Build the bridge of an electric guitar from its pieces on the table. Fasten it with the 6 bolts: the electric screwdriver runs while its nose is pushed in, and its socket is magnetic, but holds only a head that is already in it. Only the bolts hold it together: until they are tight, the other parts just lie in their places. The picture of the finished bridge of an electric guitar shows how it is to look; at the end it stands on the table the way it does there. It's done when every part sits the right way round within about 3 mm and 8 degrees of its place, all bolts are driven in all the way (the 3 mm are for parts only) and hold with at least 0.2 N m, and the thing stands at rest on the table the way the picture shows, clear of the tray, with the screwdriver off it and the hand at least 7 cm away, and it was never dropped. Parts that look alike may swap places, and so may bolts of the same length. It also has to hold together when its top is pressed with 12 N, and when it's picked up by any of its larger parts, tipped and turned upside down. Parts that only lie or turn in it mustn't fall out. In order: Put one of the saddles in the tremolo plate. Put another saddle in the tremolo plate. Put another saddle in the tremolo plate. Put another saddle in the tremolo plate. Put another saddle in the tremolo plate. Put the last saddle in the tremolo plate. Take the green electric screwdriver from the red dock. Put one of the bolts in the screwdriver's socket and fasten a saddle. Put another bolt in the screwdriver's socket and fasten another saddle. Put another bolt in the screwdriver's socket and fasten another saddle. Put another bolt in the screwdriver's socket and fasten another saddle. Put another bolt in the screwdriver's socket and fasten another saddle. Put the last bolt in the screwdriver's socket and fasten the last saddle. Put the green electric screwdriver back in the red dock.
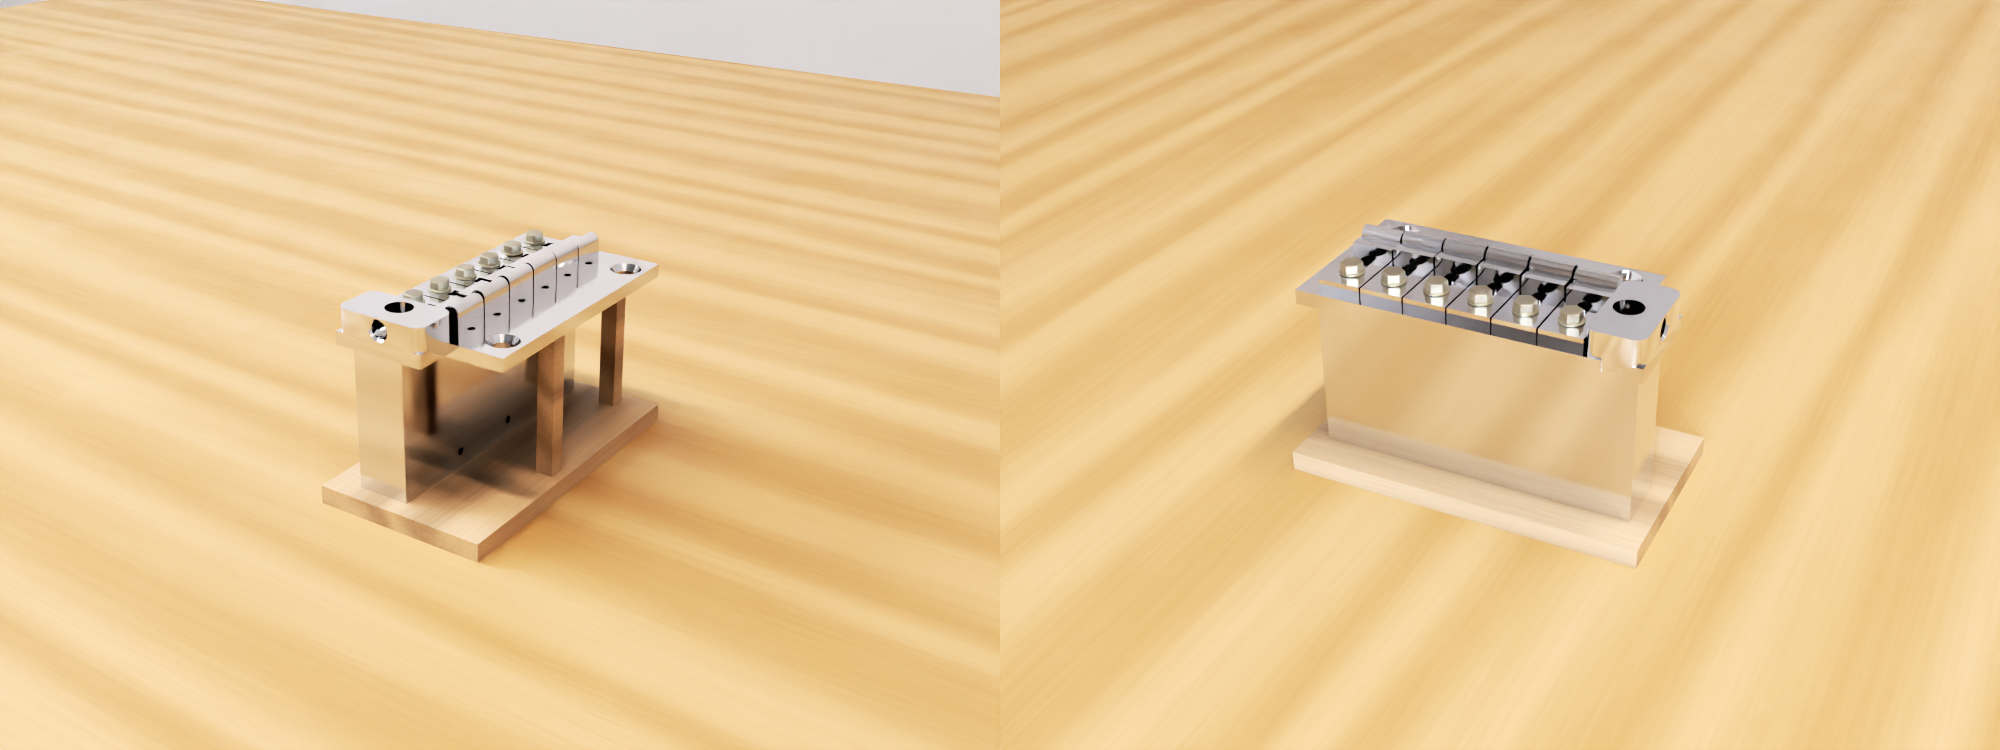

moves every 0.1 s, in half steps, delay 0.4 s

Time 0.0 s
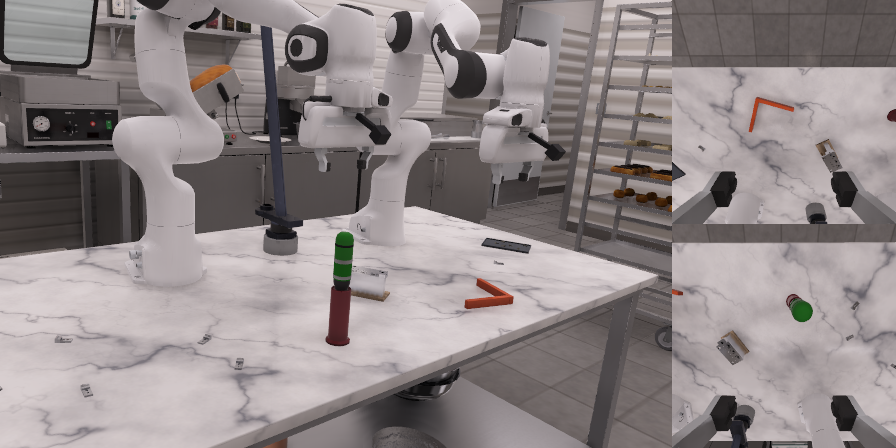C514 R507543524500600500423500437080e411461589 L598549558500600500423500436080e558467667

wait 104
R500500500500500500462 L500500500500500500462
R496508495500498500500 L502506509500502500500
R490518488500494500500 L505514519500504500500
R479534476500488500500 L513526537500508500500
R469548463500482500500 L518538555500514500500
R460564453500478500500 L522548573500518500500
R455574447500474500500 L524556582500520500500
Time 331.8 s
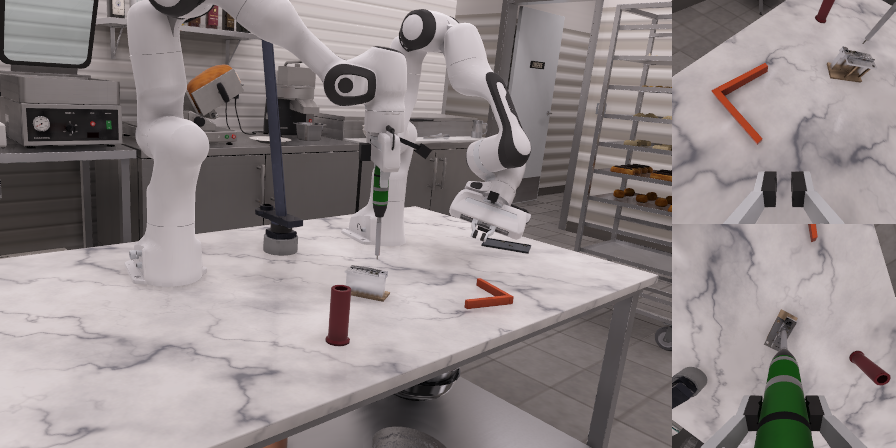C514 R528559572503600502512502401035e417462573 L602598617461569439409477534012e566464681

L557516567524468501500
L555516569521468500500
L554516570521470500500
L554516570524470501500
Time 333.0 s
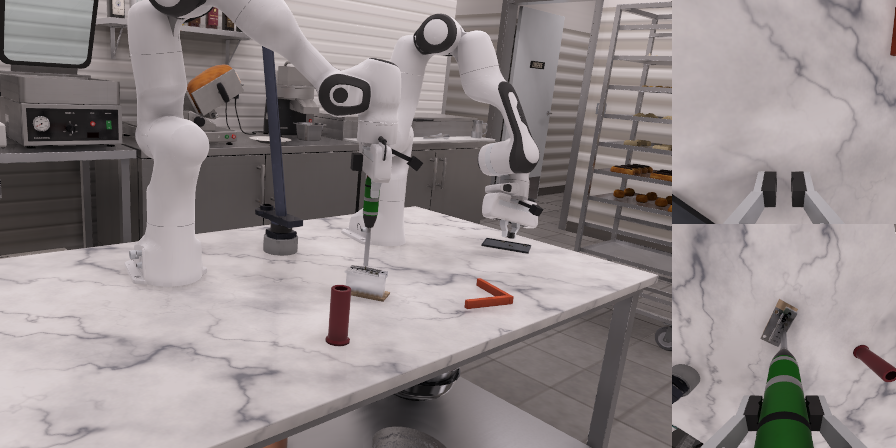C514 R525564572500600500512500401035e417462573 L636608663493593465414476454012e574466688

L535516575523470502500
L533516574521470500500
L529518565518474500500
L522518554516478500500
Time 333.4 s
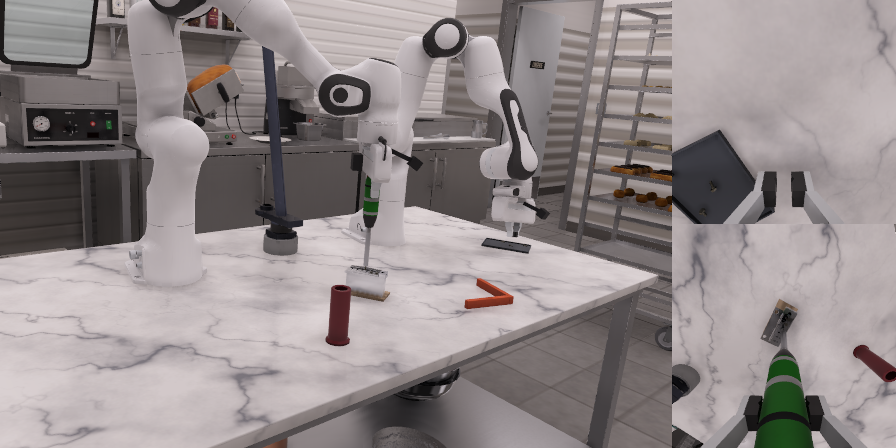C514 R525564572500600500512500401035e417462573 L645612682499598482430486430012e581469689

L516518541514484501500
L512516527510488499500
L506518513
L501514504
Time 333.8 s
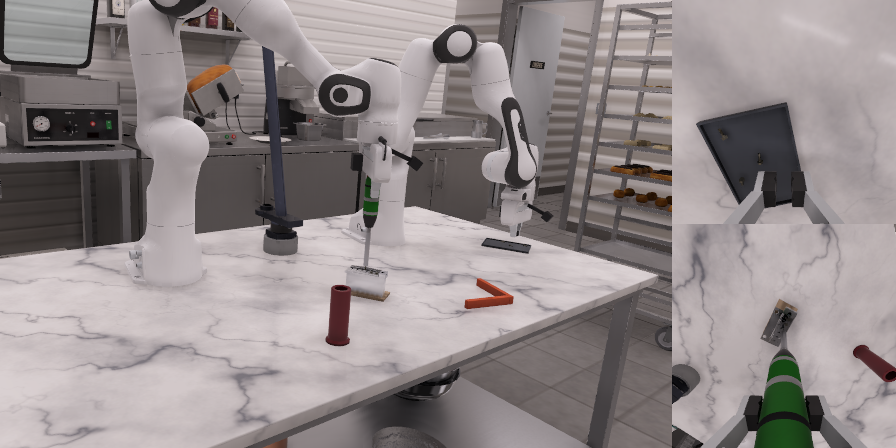C514 R525564572500600500512500401035e417462573 L650615695500600494444495417012e585471688

L500508500
hold
hold
hold
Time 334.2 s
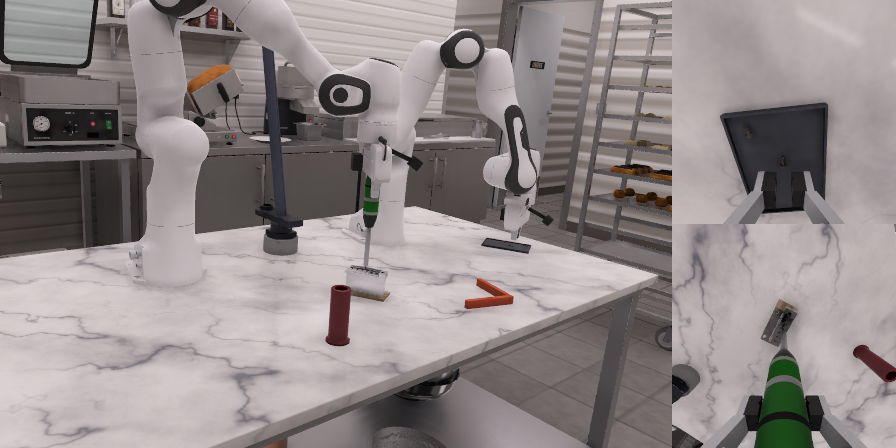C514 R525564572500600500512500401035e417462573 L652618700500600499451499413012e590474686

hold
hold
hold
hold
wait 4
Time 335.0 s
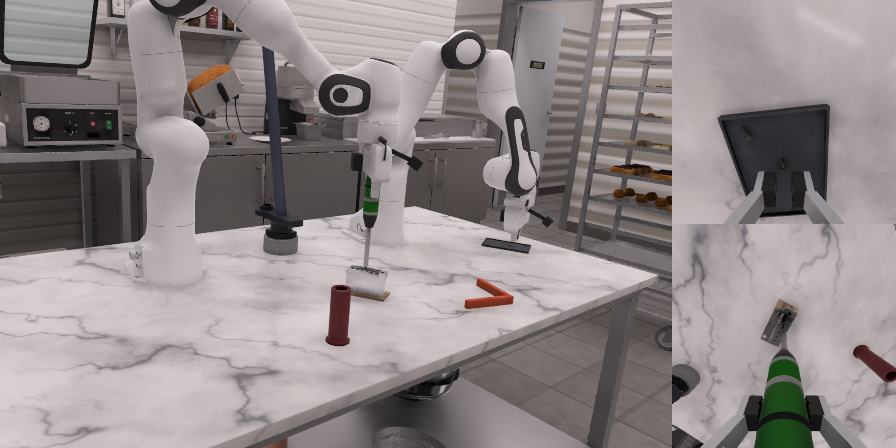C514 R525564572500600500512500401035e417462573 L653619700500600499450500413012e591475686

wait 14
R503500500
R503502500
R503502500
R503502500 L500502500
R501502502 L500510500
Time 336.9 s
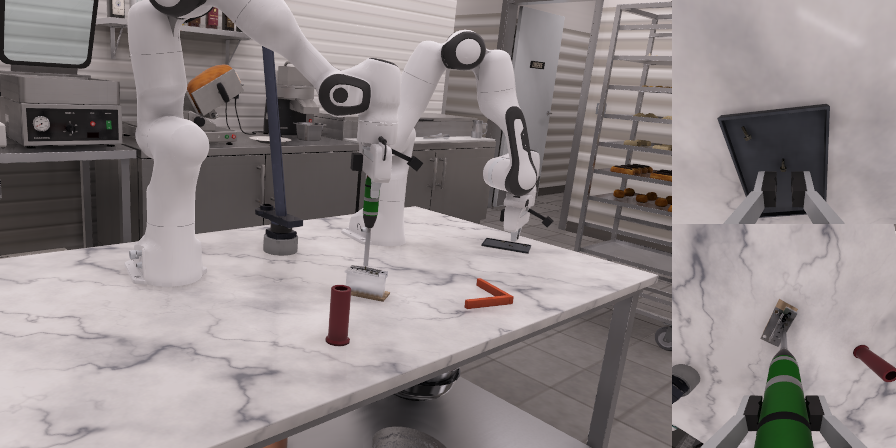C514 R525564572500600500512500401035e417462573 L653619700500600499450500413012e591475686

R500502500 L500520500
L498524501
R500500500 L500522500
L500514500
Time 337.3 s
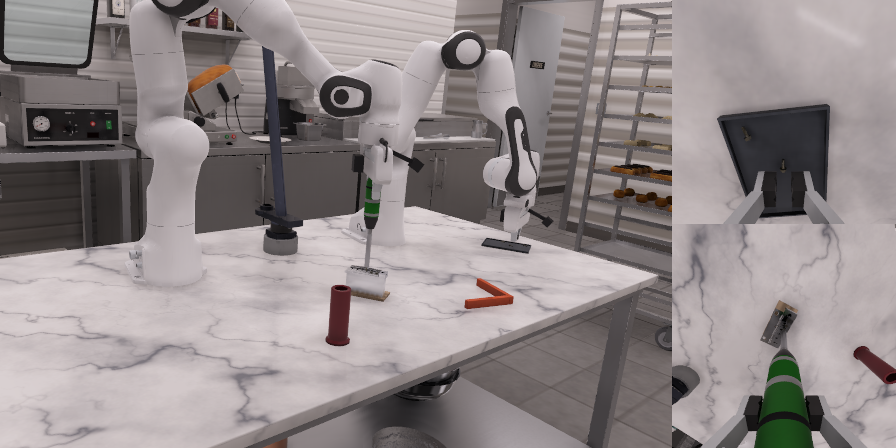C514 R525565572500600500512500401035e418462574 L653620700500600499450500413012e592475686

R500500500 L500506500
L500502500
L501502502
L500502500
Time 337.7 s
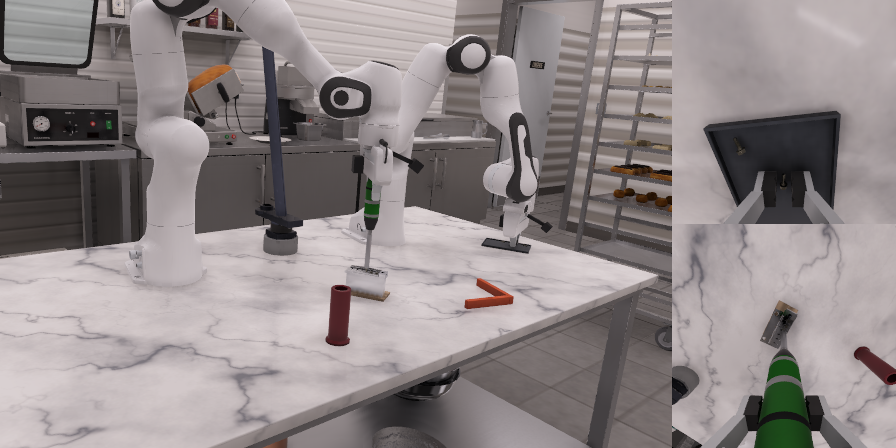C514 R525566572500600500512500401035e419462574 L652624700500600499450500413012e595478686

R500500500
L500502500501500502500
hold
hold
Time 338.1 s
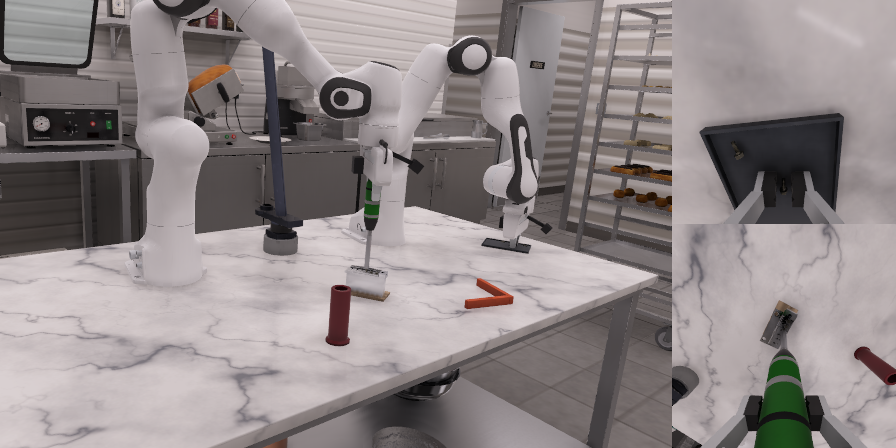C514 R525566572500600500512500401035e419462575 L653625700500600499450500413012e596478686

hold
hold
hold
hold
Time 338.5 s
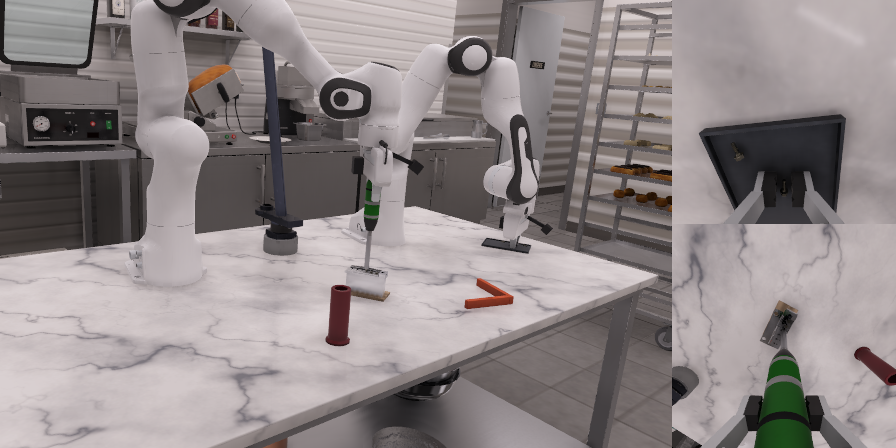C514 R525566572500600500512500401035e419462575 L653625700500600500450500413012e596479686

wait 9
R498500501
R498502501
R500502500
hold
hold
R501500502
hold
hold
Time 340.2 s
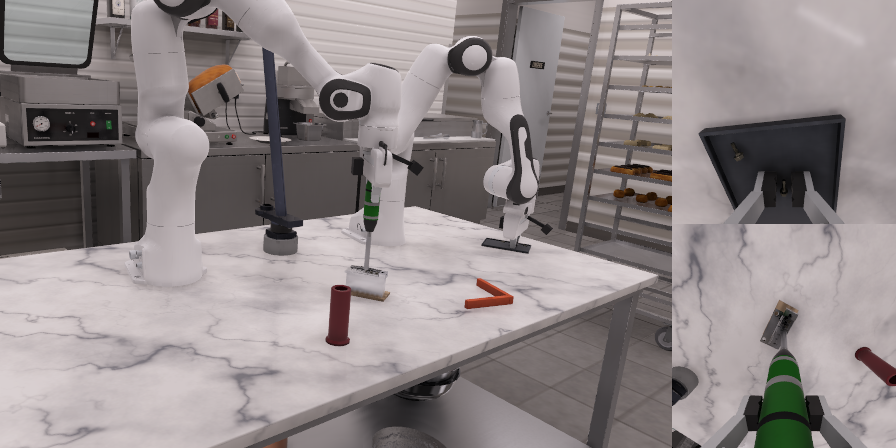C514 R525567572500600500512500401035e419462575 L653625700500600500450500413012e596479686

R500498500
R500500500 L500500500500500500488
hold
R500500500
hold
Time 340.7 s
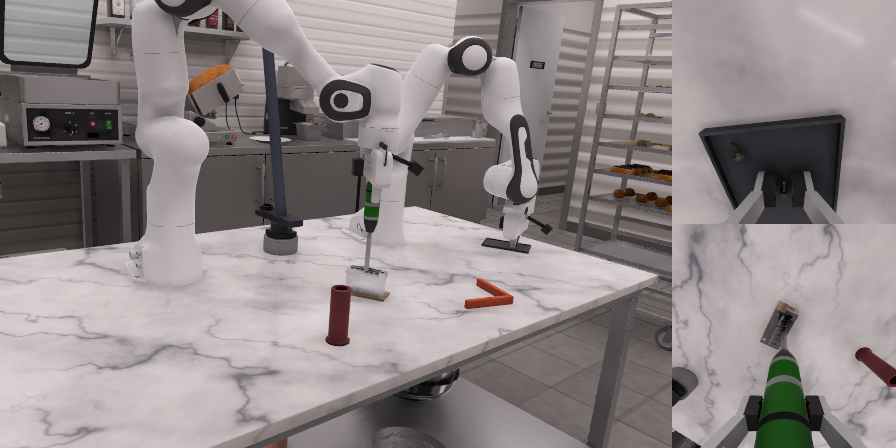C514 R525567572500600500512500401035e419462575 L653625700500600500450500413012e596479686

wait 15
L500496500
R500504500 L500484500
R500506500 L498470494
R500510500 L490456482500498503500
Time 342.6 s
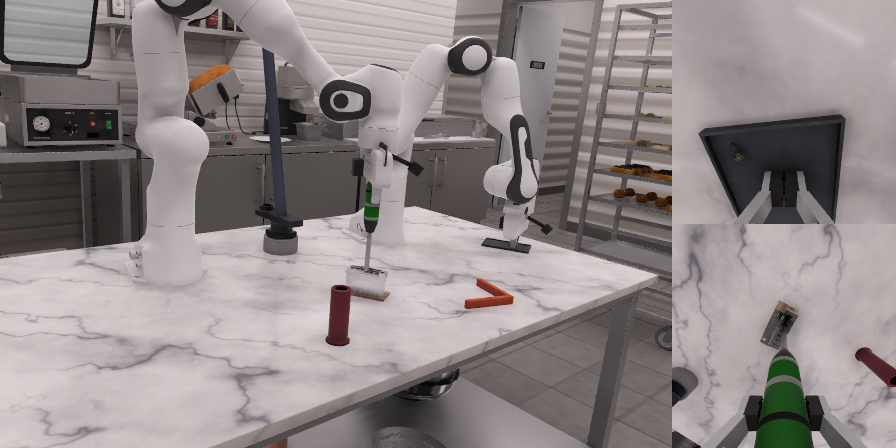C514 R525567572500600500512500401035e420462575 L653625700500600500450500413002e596479686

R500512500 L481452461502494509500
R500512500 L467458433504488515500
R498512501 L456468411505486522500
R498514501 L453476404504486523500
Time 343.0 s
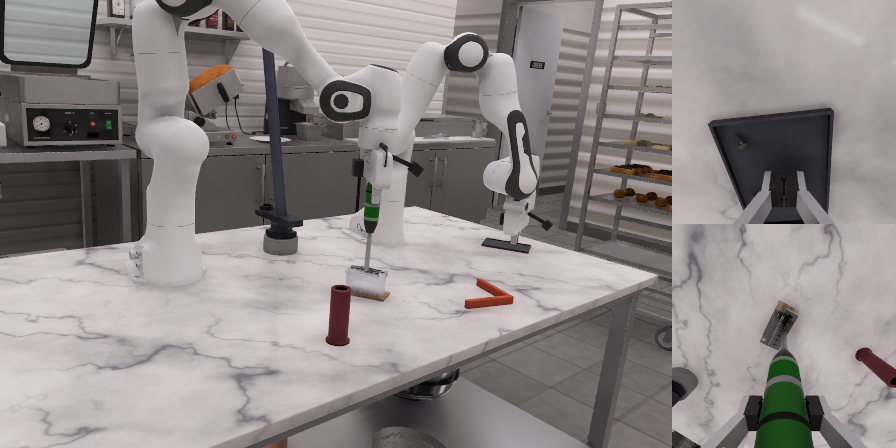C514 R526568572500600500512500401035e420462575 L652620699500600500451500413002e593476686

L453482404504486523500
L452488402504486523500
R499516498 L449490402502486521500
L443490407502486521500
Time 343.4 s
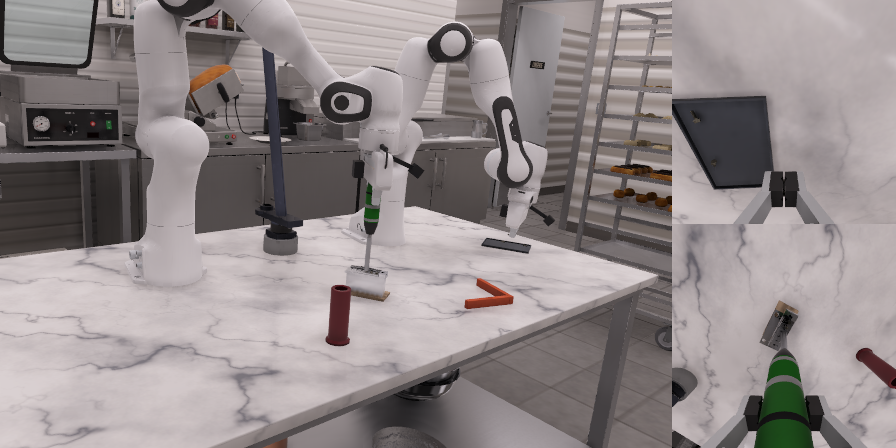C514 R526568572499600500512500401035e421462576 L643612681486599502460496408002e580469682

L441490408502486521500
L438492408502486521500
R498514501 L435492408501488520500
L433490408501488520500
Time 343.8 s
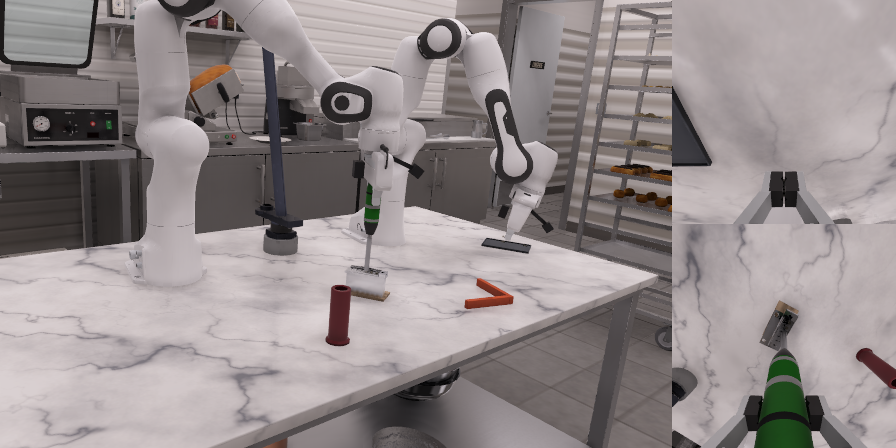C514 R526568572499600501512501401035e421462576 L634609663473596502470494405002e576468679

R498514501 L428490409501488520500
L428490414503486519500
R497516500 L424490420503486519500
L418492425502486521500
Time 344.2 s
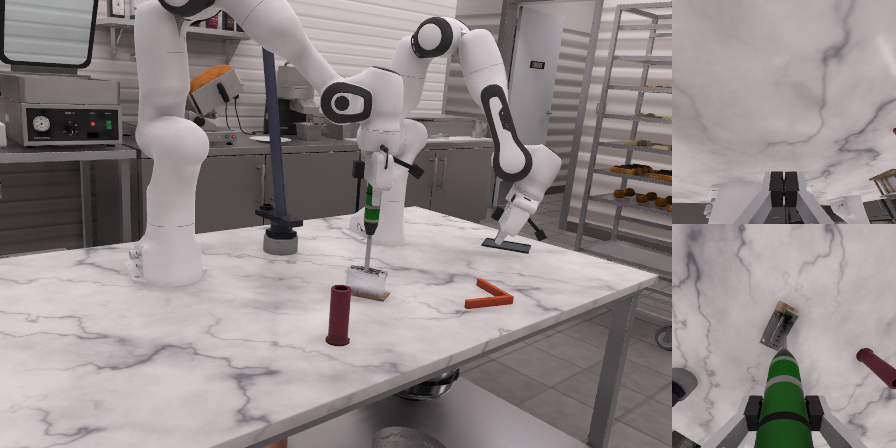C514 R526569572499600500512500401035e421462576 L620607644459591501481493402002e573468675

L414492429501486523500
L414490432501486523500
L412488436502484521500
L408490441502484521500
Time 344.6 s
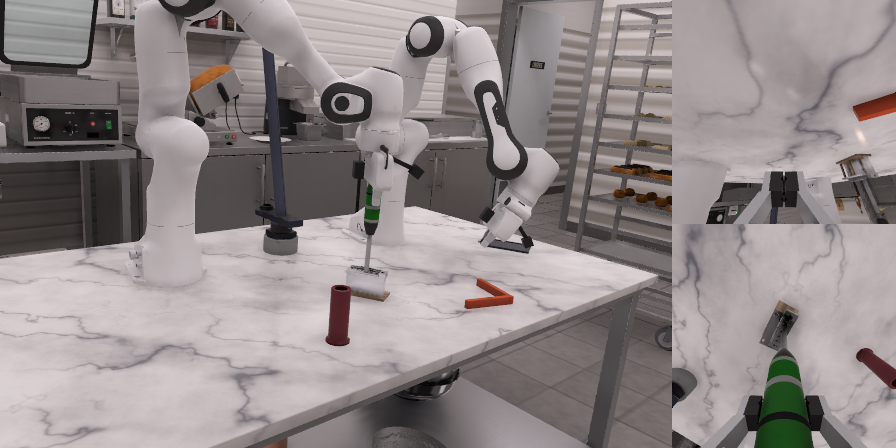C514 R526569572499600500512500401035e421462576 L605605626447585499492494400002e570469671

L409490448501486520500
L414490454501488520500
L427492460501488517500
R498516501 L442494468500490513500
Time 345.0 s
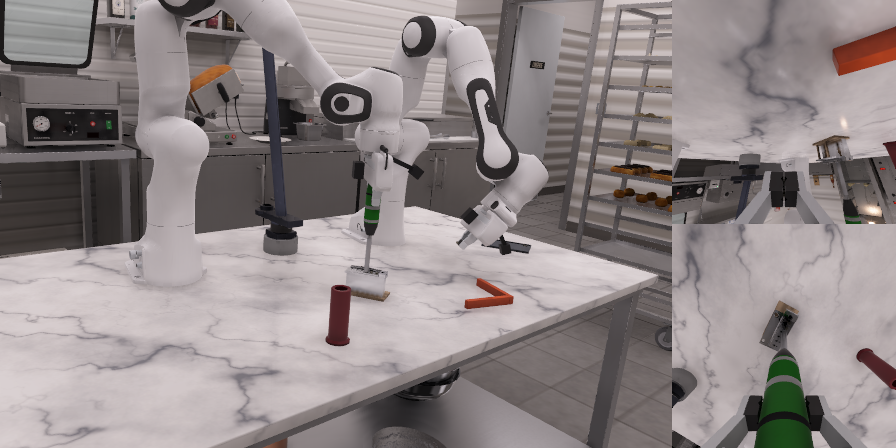C514 R526569572499600500512501401035e421462576 L586603612435576495504496400002e568469667

L458494475501492510500
L474496485501494507500
L485498492
hold
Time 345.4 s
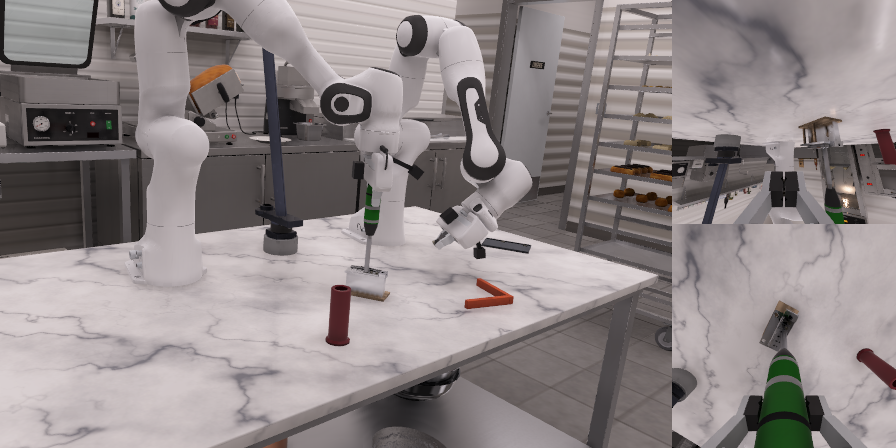C514 R526569572499600500512501401035e421462576 L569601603427567490513499401002e565469665

L499500498498500501500
R497516500
L500500500
hold
